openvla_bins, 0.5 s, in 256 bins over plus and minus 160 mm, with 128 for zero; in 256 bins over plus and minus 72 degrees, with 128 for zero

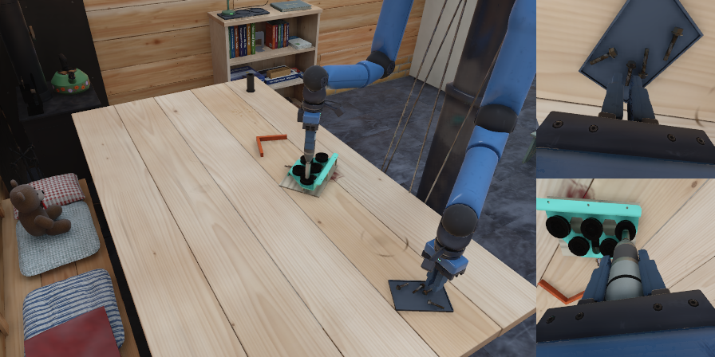R 139 -120 1332, -1 80 60, -19 58 -79, 36. L 438 277 1058, -1 81 59, -48 -52 71, 13. Base. Camera 891, 1 -80 -60

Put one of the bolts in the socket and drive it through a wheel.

128 130 130 127 128 128 0 128 128 128 128 128 128 34 128 128 128
